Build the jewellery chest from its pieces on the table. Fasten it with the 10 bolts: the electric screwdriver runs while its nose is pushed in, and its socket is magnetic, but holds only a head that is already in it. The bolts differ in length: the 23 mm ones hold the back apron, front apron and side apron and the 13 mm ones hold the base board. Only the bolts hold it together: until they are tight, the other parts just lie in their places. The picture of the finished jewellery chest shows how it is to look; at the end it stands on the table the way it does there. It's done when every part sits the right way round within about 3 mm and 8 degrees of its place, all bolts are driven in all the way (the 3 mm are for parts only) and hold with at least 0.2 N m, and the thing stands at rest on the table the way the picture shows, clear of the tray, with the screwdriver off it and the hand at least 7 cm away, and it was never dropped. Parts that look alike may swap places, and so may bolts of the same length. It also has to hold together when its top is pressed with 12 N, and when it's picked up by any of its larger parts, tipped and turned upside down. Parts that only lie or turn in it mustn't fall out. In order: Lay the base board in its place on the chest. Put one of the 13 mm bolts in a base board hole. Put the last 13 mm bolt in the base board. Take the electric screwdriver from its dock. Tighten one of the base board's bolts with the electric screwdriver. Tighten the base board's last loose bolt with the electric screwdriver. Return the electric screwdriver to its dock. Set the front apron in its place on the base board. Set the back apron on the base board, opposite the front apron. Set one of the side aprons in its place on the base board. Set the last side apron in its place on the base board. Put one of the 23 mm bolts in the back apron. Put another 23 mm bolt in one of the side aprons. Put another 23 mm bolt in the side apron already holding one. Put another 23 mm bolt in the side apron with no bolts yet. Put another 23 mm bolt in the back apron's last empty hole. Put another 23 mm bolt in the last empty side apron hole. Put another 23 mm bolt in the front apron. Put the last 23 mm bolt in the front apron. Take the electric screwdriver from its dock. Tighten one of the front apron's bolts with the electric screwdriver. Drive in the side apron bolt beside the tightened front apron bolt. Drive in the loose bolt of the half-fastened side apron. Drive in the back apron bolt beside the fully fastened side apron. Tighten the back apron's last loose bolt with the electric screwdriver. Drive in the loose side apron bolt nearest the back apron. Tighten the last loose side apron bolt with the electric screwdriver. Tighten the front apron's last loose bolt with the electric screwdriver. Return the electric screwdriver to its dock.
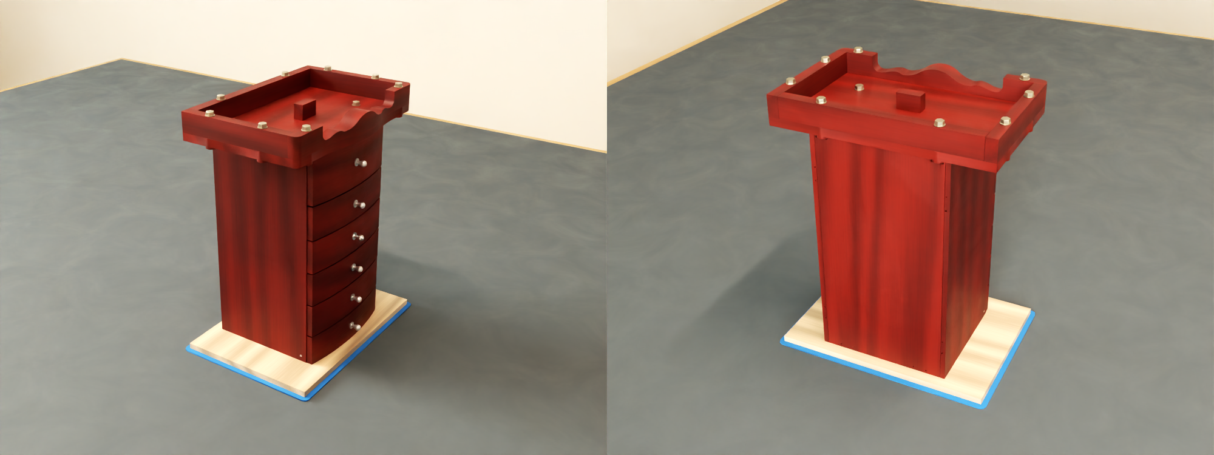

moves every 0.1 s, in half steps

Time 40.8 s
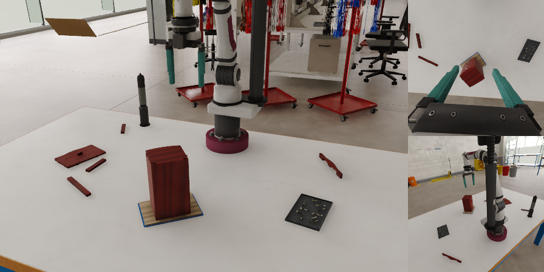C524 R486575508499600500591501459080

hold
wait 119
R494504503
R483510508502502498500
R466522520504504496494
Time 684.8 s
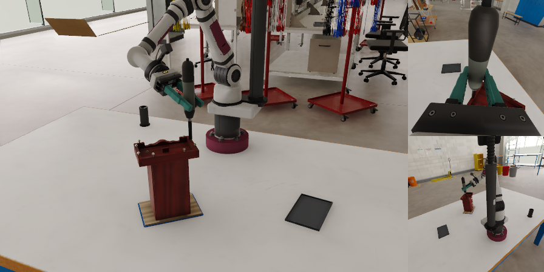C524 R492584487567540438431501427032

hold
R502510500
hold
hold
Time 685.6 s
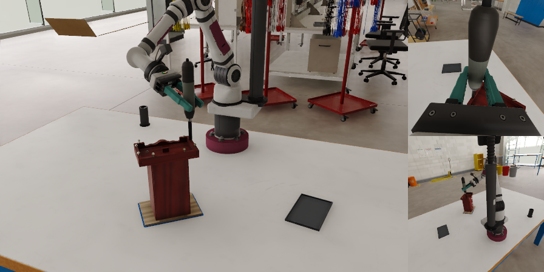C524 R492584487567540438432501427032

hold
hold
hold
hold
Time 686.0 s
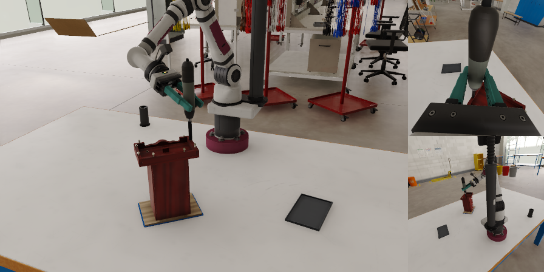C524 R492584487567540438432501427032

hold
hold
hold
hold
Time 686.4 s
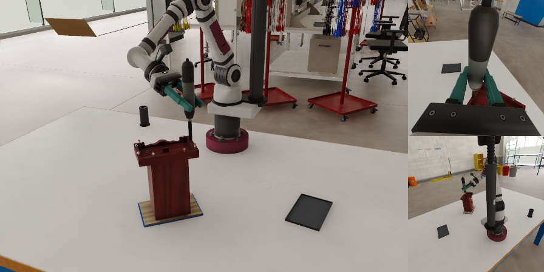C524 R492584487567540438431501427032

hold
hold
hold
hold
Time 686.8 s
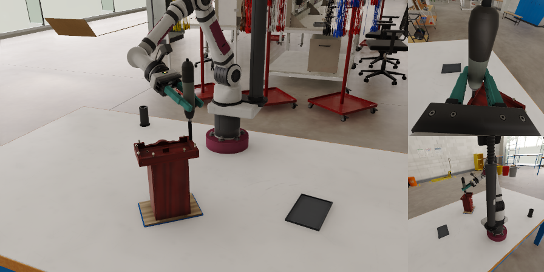C524 R492584487567540438431501427032

hold
hold
hold
hold
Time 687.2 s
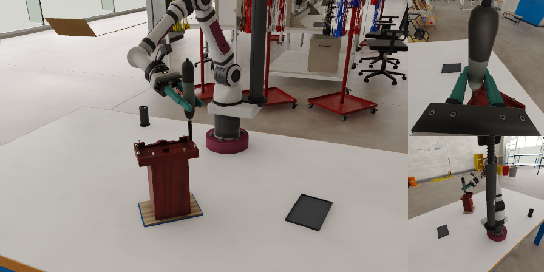C524 R492584487567540438431501427032

hold
hold
hold
hold
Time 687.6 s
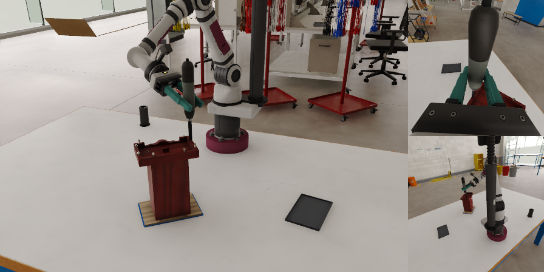C524 R492584487567540438431501427032

R502508500
R502504500
R502498500
R502490498
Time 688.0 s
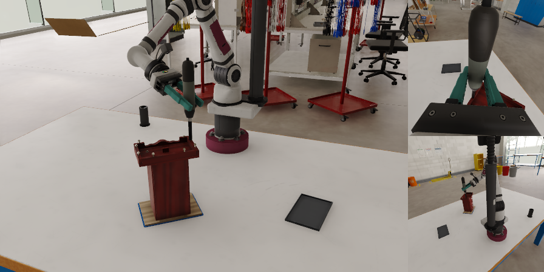C524 R492584487567541438432501427032

R502484498
R503478488
R507474473
R513480459
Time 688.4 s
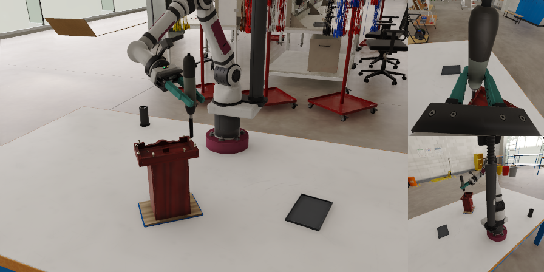C524 R493580483567541438432501427032

R513490453
R513500459
R507506473
R501506488
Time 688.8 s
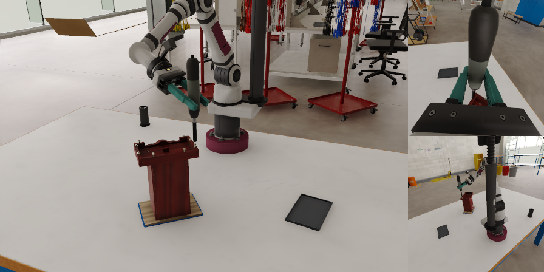C524 R495580476567541438432501427032

hold
hold
R500498500
hold
